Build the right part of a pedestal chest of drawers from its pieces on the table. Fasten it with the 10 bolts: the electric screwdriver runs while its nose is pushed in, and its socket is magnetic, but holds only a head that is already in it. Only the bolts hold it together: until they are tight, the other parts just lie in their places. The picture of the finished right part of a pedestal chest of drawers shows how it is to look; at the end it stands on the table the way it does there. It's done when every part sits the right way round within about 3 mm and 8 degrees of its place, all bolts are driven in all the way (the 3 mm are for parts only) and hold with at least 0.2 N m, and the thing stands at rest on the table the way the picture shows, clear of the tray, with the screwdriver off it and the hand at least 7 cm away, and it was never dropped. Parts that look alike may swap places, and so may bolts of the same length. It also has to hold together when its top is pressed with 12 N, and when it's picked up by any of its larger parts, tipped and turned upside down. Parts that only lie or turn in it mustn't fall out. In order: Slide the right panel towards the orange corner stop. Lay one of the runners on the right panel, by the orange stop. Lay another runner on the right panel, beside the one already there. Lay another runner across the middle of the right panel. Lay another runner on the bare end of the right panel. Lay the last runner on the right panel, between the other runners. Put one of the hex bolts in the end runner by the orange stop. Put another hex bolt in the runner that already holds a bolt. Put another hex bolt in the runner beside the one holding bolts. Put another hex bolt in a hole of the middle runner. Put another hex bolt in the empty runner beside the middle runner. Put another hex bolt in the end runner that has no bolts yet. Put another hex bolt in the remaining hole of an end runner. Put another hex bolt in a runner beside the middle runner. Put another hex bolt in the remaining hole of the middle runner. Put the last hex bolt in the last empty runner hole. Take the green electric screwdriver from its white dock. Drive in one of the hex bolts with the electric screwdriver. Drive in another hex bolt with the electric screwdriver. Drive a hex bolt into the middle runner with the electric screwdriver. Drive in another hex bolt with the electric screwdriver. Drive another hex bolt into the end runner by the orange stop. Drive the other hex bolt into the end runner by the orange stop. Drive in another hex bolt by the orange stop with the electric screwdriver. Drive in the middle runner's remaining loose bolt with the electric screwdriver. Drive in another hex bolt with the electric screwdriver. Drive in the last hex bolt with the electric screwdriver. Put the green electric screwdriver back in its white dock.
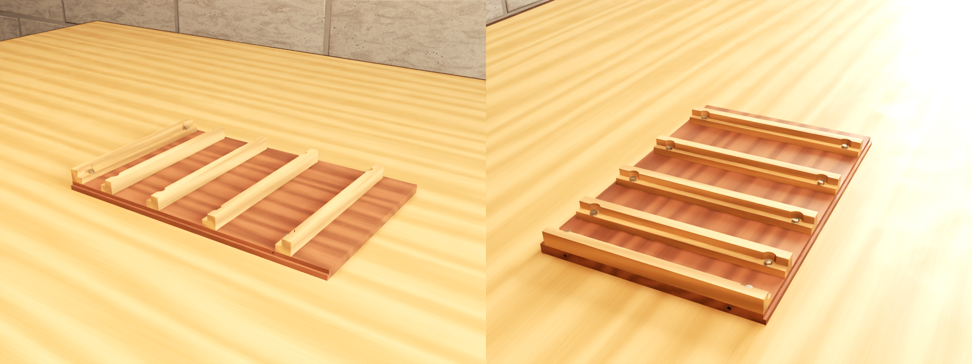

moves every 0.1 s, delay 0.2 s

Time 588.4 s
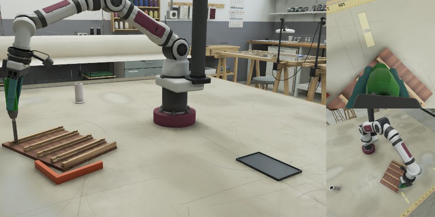C515 R384560477475597498493500600029

hold
R500504500
hold
R501504501
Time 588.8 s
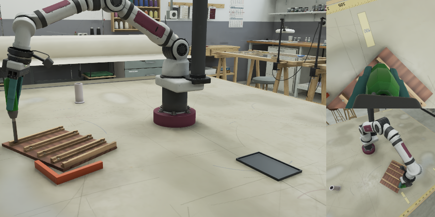C515 R384560477475597498493500600029

R501504501
hold
R500504500
hold
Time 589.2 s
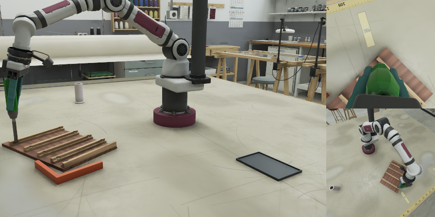C515 R384560477475597498493500600029

hold
R500504500
hold
hold
